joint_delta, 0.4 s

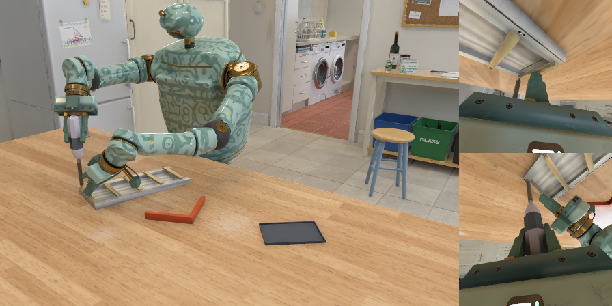R joints 102 6 -70 66 95 -90 44, 693 41 940, 40 34 -85, -64 77 0, 33. L joints 78 18 -45 54 108 -88 -31, 706 98 798, 15 -65 -74, 97 23 0, 0. Torso joints 179. Base. Camera 1323 1032 1286, -77 -55 -33, -58 81 1

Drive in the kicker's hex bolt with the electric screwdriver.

R499503503494505498491490 L500498500496500500500500
